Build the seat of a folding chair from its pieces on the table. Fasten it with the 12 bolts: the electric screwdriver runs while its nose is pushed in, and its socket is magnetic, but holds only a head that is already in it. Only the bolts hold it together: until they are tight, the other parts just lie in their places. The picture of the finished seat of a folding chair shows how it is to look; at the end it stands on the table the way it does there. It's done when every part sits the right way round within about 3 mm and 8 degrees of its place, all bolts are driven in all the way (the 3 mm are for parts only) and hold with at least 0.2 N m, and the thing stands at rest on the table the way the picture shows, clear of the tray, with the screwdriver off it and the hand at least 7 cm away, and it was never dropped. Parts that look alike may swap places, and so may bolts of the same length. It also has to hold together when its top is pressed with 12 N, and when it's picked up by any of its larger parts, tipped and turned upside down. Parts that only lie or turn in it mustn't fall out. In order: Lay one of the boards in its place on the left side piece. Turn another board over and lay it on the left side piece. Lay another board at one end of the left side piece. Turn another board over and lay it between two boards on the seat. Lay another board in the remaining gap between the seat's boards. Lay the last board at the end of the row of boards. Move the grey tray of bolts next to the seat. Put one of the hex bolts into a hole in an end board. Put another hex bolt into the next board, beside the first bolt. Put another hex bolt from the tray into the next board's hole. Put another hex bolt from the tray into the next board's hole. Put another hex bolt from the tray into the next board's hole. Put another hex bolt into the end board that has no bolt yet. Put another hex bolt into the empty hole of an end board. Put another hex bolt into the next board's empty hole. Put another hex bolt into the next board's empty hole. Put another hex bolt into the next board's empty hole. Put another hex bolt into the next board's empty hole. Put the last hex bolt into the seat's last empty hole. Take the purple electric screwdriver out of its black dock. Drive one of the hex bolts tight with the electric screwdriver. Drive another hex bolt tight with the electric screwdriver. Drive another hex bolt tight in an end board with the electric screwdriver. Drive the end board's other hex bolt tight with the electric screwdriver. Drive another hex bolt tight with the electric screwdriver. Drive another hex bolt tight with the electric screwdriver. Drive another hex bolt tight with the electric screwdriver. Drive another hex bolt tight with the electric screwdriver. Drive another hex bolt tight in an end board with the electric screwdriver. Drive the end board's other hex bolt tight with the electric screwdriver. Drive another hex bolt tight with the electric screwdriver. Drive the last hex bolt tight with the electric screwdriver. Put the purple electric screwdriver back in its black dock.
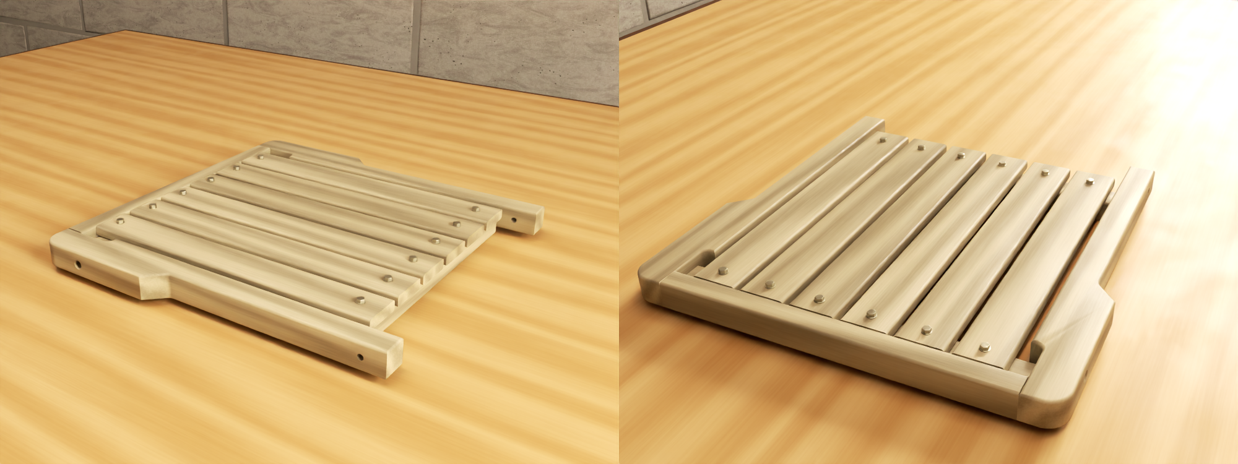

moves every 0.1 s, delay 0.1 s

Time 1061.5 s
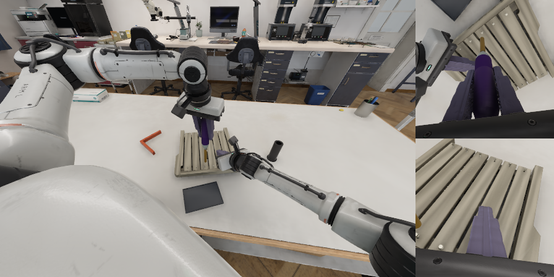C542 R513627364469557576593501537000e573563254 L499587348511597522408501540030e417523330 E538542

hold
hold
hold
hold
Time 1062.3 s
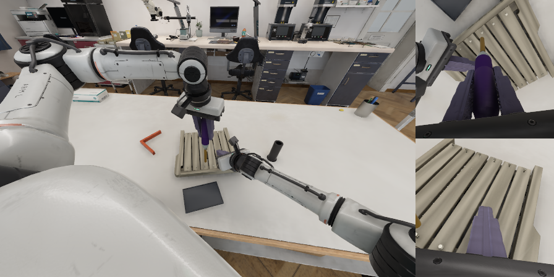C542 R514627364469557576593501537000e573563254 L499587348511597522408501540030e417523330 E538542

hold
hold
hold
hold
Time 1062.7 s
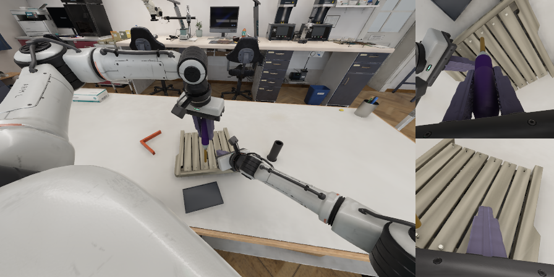C542 R513627364469557576593501537000e573563255 L499587348511597522408501540030e417523330 E538542

hold
hold
L499503499
L497508497499500500500
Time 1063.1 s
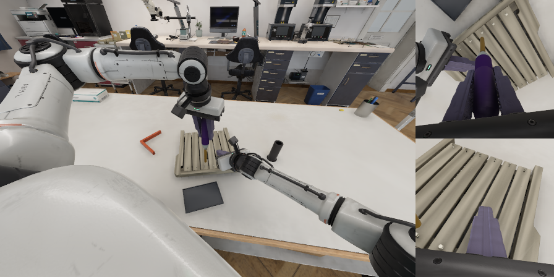C542 R514627364469557576593501537000e573563254 L499587348511597522408501540030e417523330 E538542

L497510496
L498508497
L499506499
L499504500
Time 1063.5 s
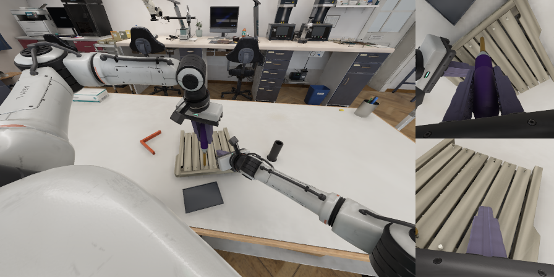C542 R514627364469556576593501537000e573563254 L498591346511597521408501540030e416524330 E538542

L499503501
L500502501
L501502501
L500503501
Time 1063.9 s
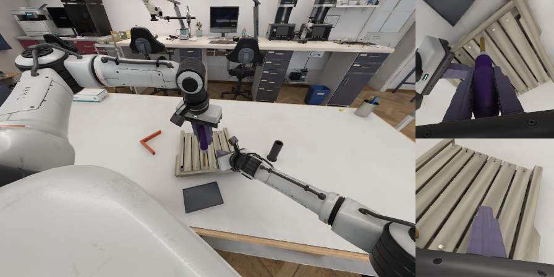C542 R514627364469557576593501537000e573563254 L497592346511597521408501540030e416525330 E538542

L500503500
L500503500
L500503501
L499504501
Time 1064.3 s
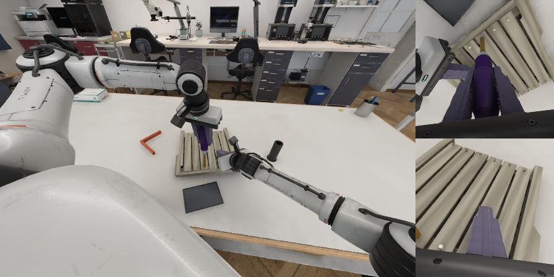C542 R514627364469557576593501537000e573563255 L497593346511597521408502540030e416525330 E538542

L499505500
L499506500
L499507500
R502509499
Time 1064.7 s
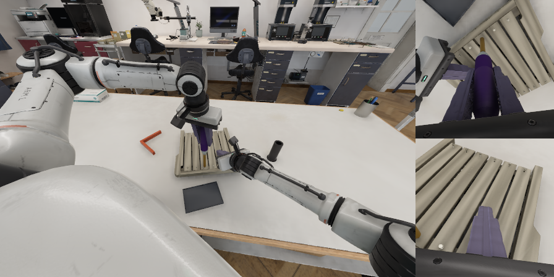C542 R514627364469557576593501537000e573563255 L497594347511597522408502540030e416525330 E538542

L499506500
hold
hold
L499506501
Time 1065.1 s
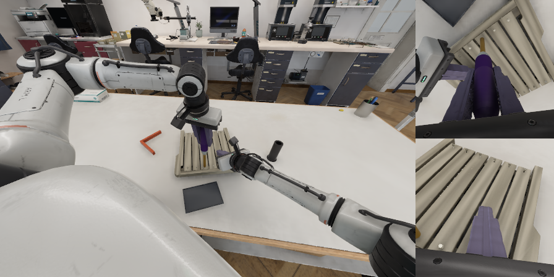C542 R514627364469556576593501537000e573564254 L497594347511597522408502540030e416526330 E538542

hold
hold
hold
hold
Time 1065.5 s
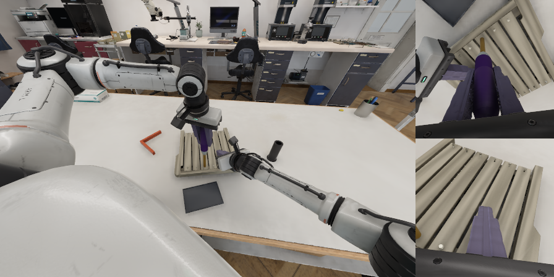C542 R514627364469557576593501537000e573563255 L497594347511597521408502540030e416526330 E538542

hold
L499506500
hold
hold
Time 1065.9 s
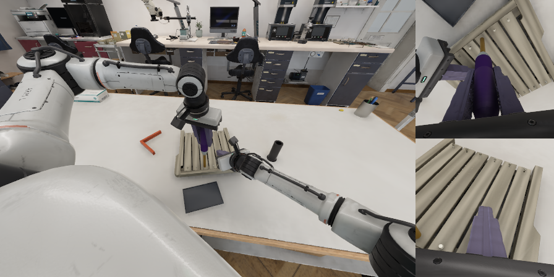C542 R514627364469557576593501537000e573563255 L497594347511597522408502540030e416526330 E538542

hold
hold
L499506501
hold
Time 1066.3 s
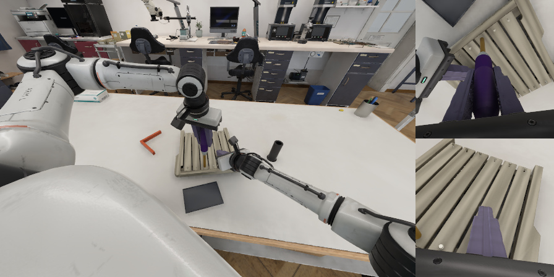C542 R514627364469557576593501537000e573563255 L497594347511597522408502540030e416526330 E538542

R502509499
L499506500
hold
L499506501
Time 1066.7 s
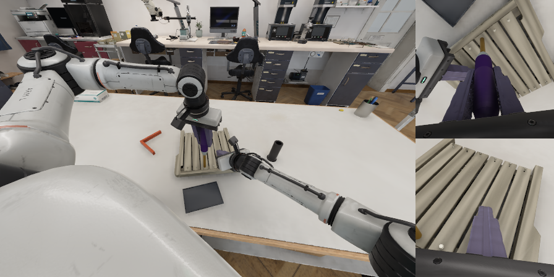C542 R513627364469557576593501537000e573563255 L497594347511597522408502540030e416526330 E538542

hold
hold
hold
L499506500
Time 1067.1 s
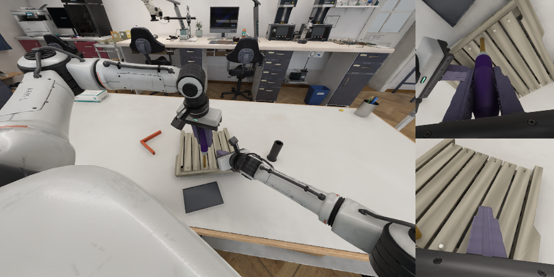C542 R513627364469557576593501537000e573563255 L497595347511597521408502540030e416526330 E538542

hold
hold
L500506501
hold
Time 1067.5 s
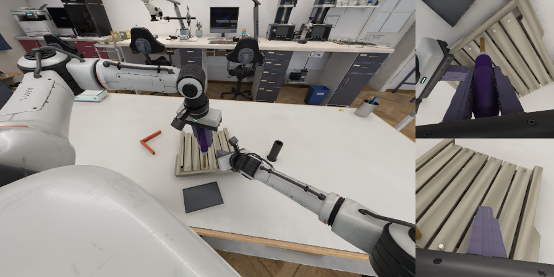C542 R514627364469557576593501537000e573563255 L497595347511597522408502540030e416526330 E538542

L499506500
L499506500
hold
hold
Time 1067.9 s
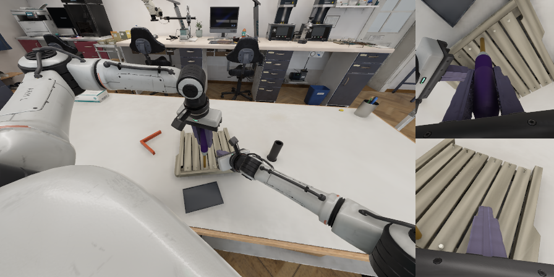C542 R514627364469556576593501537000e573564254 L497595347511597522408502540030e416526330 E538542

L499506501
hold
hold
L499506500
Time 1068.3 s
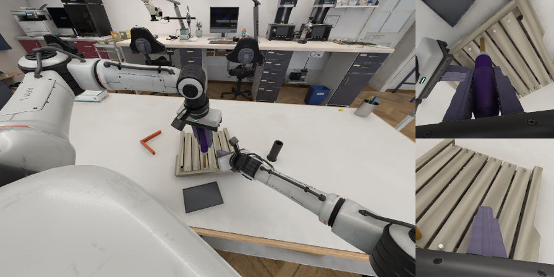C542 R514627364469556576593501537000e573564254 L497595347511597521408502540030e416526330 E538542

hold
hold
hold
hold
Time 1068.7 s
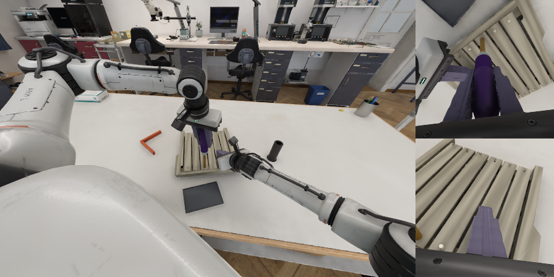C542 R513627364469557576593501537000e573563255 L497595347511597522408502539030e416526330 E538542

hold
hold
hold
hold
hold
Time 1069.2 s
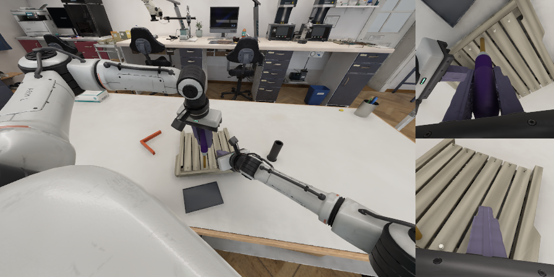C542 R513627364469557576593501537000e573563255 L497595347511597522408502540030e416526330 E538542

hold
hold
hold
hold
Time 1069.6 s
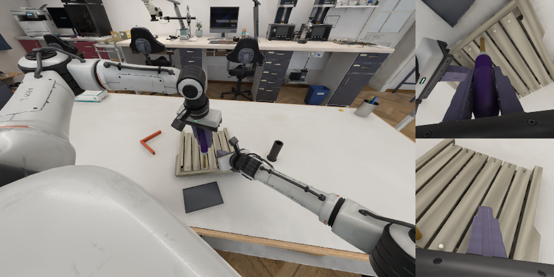C542 R514627364469556576593501537000e573564254 L497595347511597522408502540030e416526330 E538542

hold
L499502501
L499497500e500495499
L499495500
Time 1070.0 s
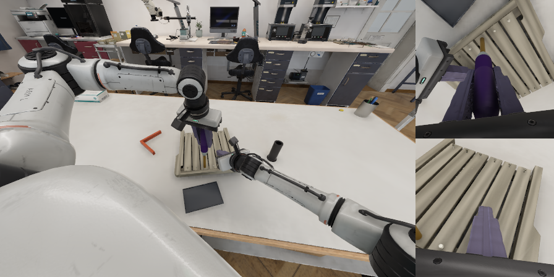C542 R514627364469556576593501537000e573564254 L497595346511597522408502540030e416526330 E538542

L499495500
R502508498 L499492501
L500492501
L497489501
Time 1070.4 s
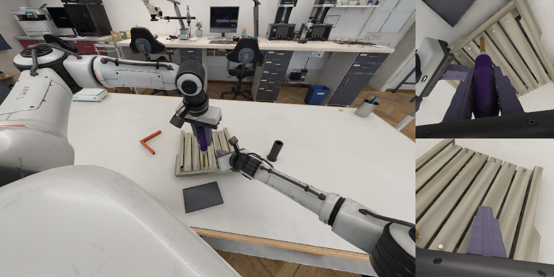C542 R514627364469557576593501537000e573563254 L497592346511597521408502540030e416524330 E538542

L493485501
L488488502
L484494503
L486498503
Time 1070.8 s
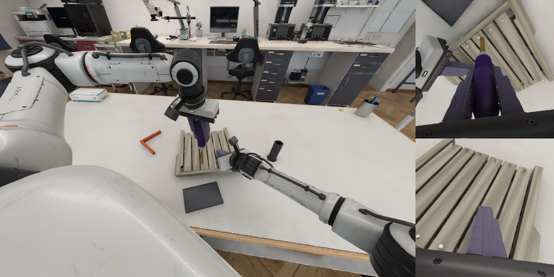C542 R513627364469557576593501537000e573563254 L494587347511597521408502540030e412524328 E538542

L490499502
L494499502
L496499501
hold
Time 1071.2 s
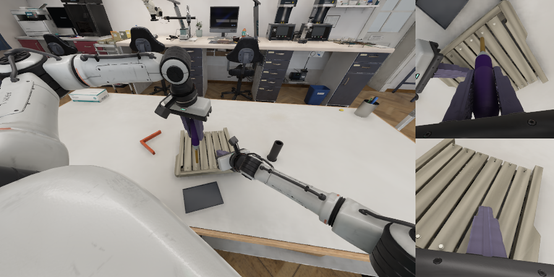C542 R513627364469557576593501537000e573563254 L489587347511597521408502540030e408526326 E538542

hold
L500500501
R502509499
hold
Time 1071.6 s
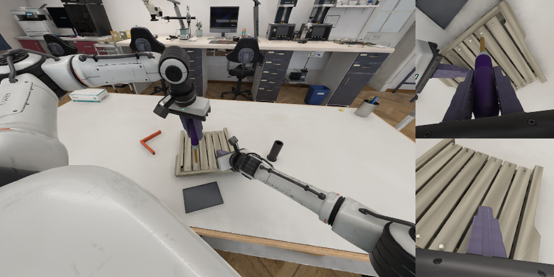C542 R513627364469557576593501537000e573563254 L488586347511597521408501540030e407527325 E538542

hold
hold
hold
hold
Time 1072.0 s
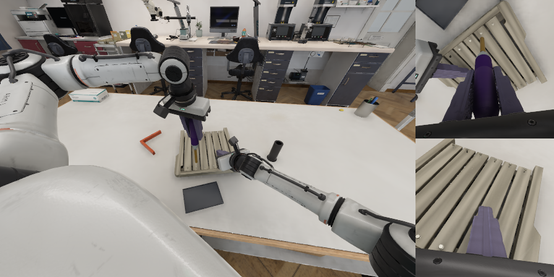C542 R513627364469557576593501537000e573563254 L488587347511597521408501540030e407527325 E538542

hold
hold
hold
hold
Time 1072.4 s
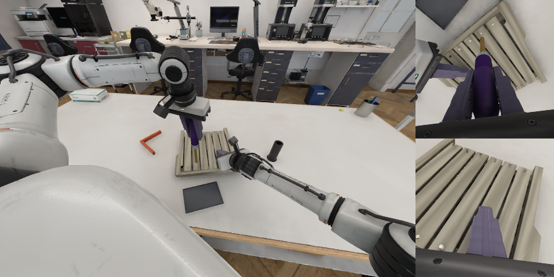C542 R513627364469557576593501537000e573563254 L488587347511597521408501540030e407527325 E538542

hold
hold
hold
hold
hold
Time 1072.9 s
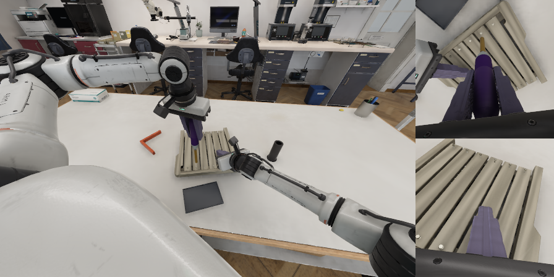C542 R513627364469557576593501537000e573564254 L488587347511597521408501540030e407527325 E538542

hold
hold
hold
hold
hold
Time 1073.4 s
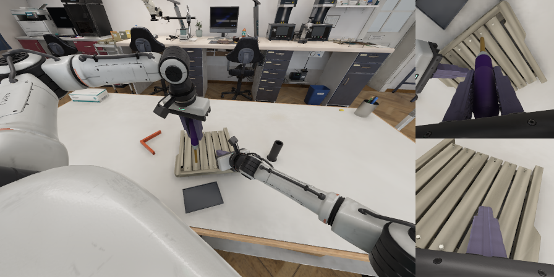C542 R513627364469557576593501537000e573563254 L488587347511597521408501540030e407527325 E538542

hold
hold
hold
hold
R502510499
